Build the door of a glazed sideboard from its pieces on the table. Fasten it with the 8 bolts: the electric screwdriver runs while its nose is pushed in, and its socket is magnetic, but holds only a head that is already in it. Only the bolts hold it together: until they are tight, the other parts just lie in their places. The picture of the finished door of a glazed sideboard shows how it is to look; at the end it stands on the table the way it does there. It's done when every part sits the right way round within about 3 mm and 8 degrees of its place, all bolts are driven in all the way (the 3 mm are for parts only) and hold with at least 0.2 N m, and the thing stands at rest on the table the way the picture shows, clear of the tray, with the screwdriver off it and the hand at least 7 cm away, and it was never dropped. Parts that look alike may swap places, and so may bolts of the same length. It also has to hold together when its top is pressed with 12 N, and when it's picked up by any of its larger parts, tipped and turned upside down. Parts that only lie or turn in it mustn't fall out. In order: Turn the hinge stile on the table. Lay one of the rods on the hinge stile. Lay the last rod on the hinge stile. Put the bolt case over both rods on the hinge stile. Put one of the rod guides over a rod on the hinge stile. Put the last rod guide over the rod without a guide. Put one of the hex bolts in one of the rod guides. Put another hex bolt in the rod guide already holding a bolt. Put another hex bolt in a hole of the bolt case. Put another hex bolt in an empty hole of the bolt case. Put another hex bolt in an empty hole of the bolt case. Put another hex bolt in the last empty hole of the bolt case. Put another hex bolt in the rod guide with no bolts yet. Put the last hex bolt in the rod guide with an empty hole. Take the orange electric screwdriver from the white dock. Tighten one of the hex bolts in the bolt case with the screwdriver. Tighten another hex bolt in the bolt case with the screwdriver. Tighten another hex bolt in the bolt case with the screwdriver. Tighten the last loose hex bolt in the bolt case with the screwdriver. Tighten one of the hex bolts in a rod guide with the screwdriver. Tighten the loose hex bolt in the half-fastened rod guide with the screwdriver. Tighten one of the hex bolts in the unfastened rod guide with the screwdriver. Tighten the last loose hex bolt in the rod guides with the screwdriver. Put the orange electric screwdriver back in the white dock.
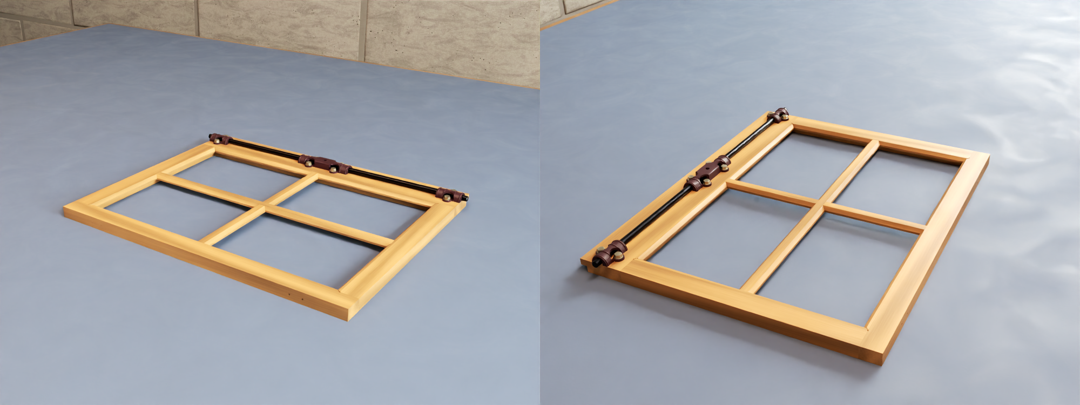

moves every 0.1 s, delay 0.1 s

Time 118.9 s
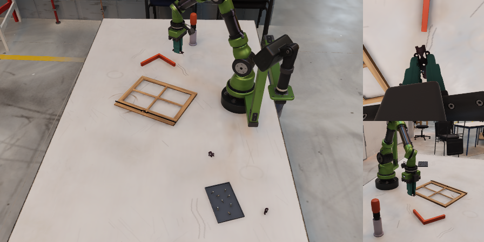C544 R488735618500600500552500586014e532637569

R466498463500498500500
R469499460
R470499457
R473500456500499500500
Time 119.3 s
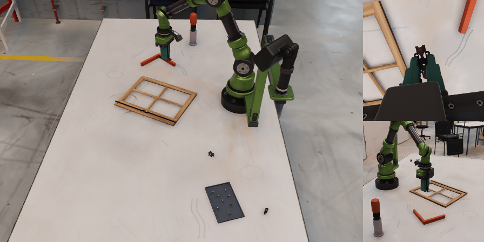C544 R473734601500600500550500587014e529638563

R475502455
R478504455500499500500
R480505455
R483505454
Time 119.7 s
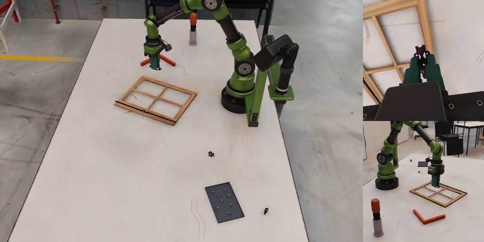C544 R463736581500600500549500587014e525639557

R486506453499499500500
R487506451
R488506450500499501500
R491507449
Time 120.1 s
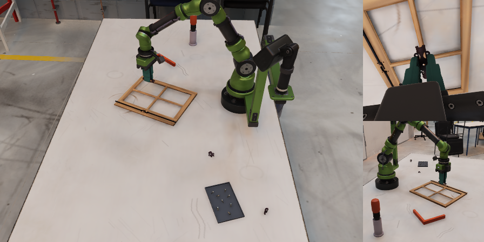C544 R457738561500600500548500588014e522641550

R494509449500499500500
R497515453
R499522460499499500500
R498526474
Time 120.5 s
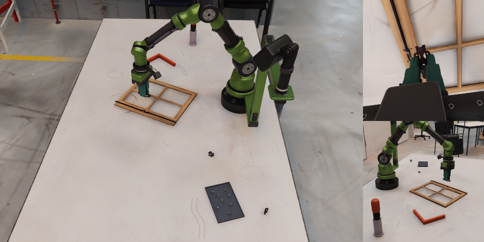C544 R454744539500600500547500588014e518644542

R497527488
R498521496
R500514499
hold
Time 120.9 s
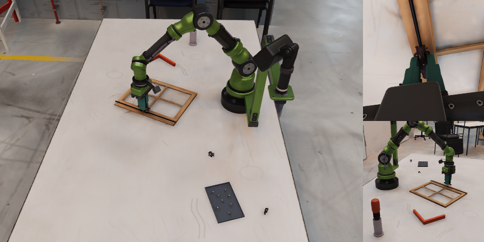C544 R454754534500600499547501589014e514648540

R500502501
hold
hold
hold
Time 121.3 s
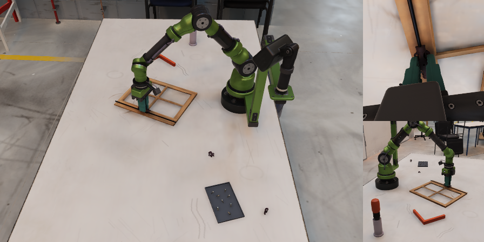C544 R454755534500600499547501589014e514648540

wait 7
R501503499501500500500
R501506499
R501506499501499500500
R500505500
R500504500
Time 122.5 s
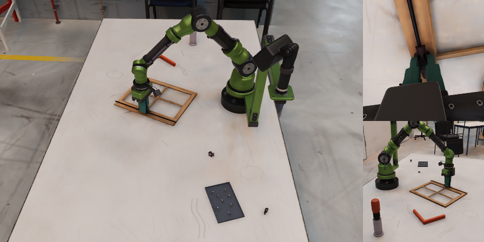C544 R454757534500600501546499589014e513649539

R500504500
hold
hold
hold
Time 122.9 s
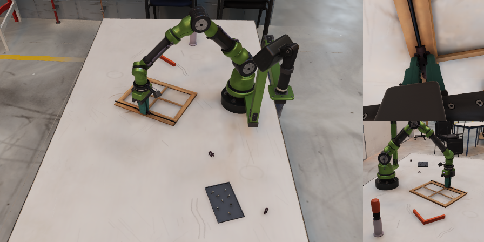C544 R454758534500600501546499589014e512650539

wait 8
R500501500500500500514
R500501500500500500507
hold
hold
hold
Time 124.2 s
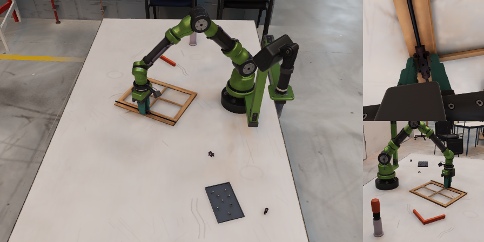C544 R454758534500600501546499589027e512650539

hold
hold
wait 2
R500498500
R500494500500500500509
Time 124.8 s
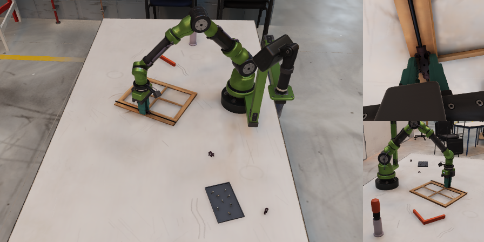C544 R454758534500600500546500589021e512649539

R500489500
R500485500
R500485500
R500489500
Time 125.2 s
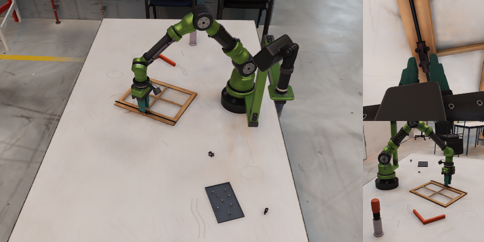C544 R454752534500600500546500589030e515647540

R499494500
hold
hold
R500500500
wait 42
R500498500500500500506
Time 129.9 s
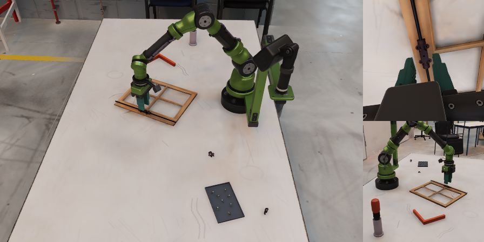C544 R454751534500600500546500589030e516647540

R500491501
R503483498500497500500
R512478490500489500500
R523477480500480500500
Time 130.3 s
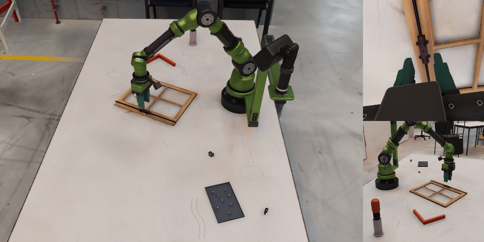C544 R456744532500600500539500592036e520643541

R532484472500473500497
R536491469500468500500
R537495467500465499500
R536496467500464499500
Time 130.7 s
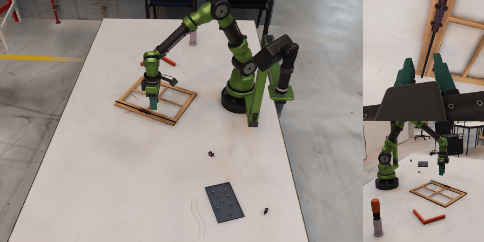C544 R471739519499600500494500600033e531637541

R535498469500463500500
R534499470500463500500
R533499471500463499500
R532500471500463499500
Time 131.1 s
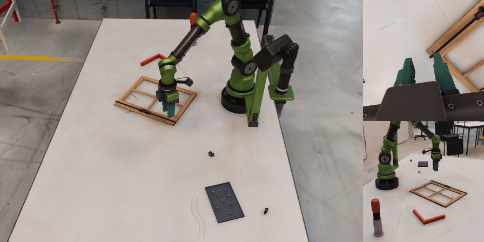C544 R486738506499600500442500581033e538634541

R533502471500464500500
R534503471500464500500
R534505471500463499500
R535506469500463499500
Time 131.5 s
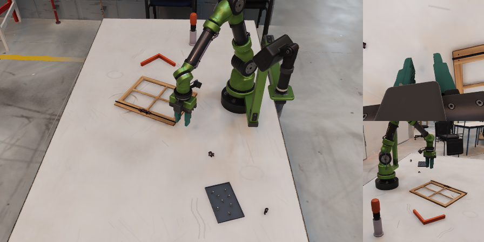C544 R500740493500600500407500538033e541634539

R537508468500464500500
R537509467500465500500
R537511467500467499500
R534514469499471499500
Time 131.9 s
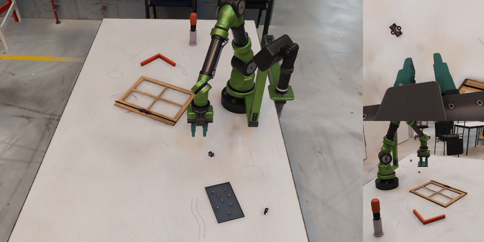C544 R517744479500600500401500485033e540635533

R527518477499477500500
R518520486500484500500
R510517494500492500500
R503512498
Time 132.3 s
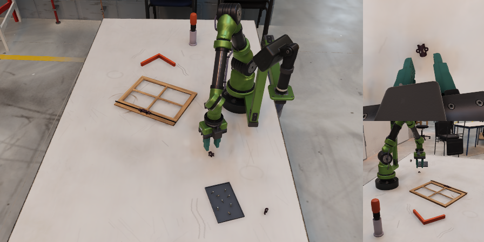C544 R525751472500600500408500461033e537639526

R500507500
hold
hold
hold
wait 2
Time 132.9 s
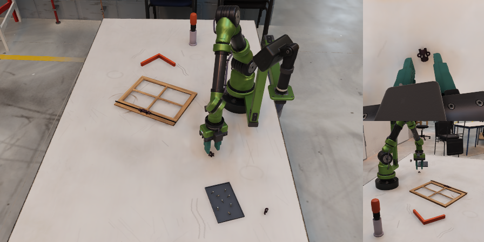C544 R525753472500600500408500461033e536640525

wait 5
R500503500500499500489
R500509501
R500514501
R500514501
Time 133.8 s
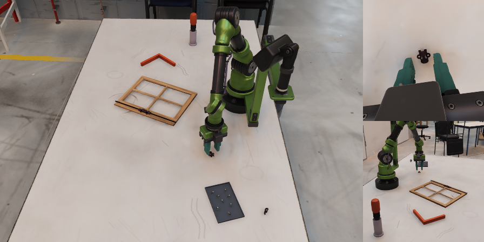C544 R525757472500600500408500460033e535641523

R500512500
R500510500
R500507500
hold
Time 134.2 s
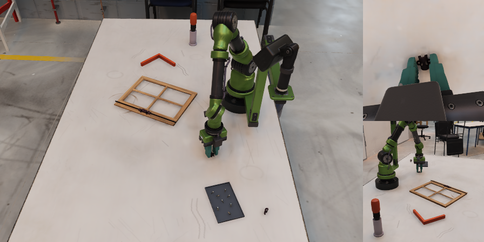C544 R525761473500600500408500460022e534643521

R500502500500500499488
hold
R500502500
R500500500
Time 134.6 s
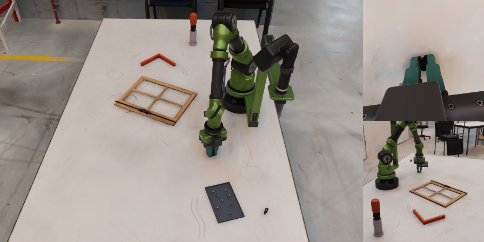C544 R525760473501600500408500460014e533643521

hold
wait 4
R500498499
R500492500
R500484501500502500500
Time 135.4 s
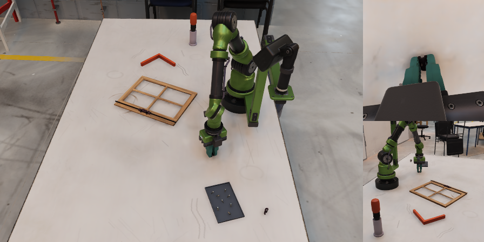C544 R525759472501600500408500460014e534642522

R499472501500506500500
R494464503500510500500
R483464512500516500500
R472470522500521500500
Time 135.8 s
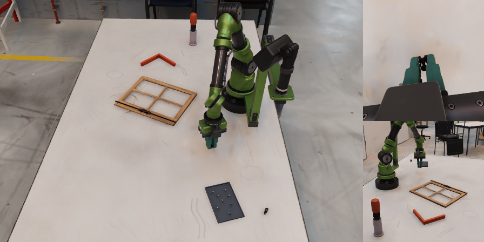C544 R522745475500600499403500475014e540636531

R465480529501522500500
R463489532501522500500
R462494532500524500500
R513503489500492500500
